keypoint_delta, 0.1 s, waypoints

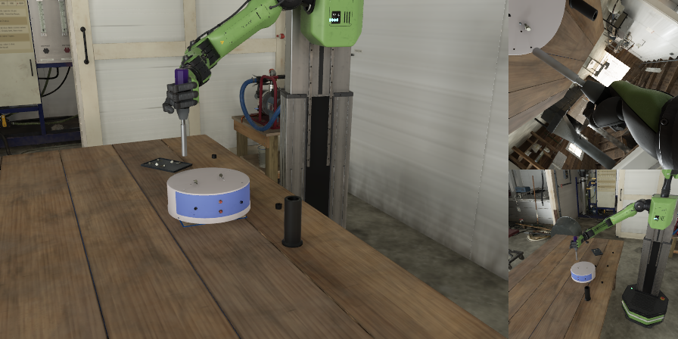R -218 204 1147, -69 9 -72, 72 13 -68, 0, tips 35 64 102, 20 37 69, 5 36 69, -9 32 65. Base. Camera 508, 0 31 95, 100 1 0

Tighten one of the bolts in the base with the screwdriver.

R507499500500501500506502494t499502499i501510488m500507488r499510485
